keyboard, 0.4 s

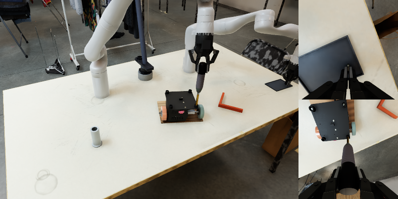R 242 473 901, 1 94 -35, 100 -1 -2, 33. L 908 759 1253, 0 100 0, 100 0 3, 2. Camera 787, 1 59 81, 100 -1 0

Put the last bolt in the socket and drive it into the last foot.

R> a2 r1 s3 x10 L> x2
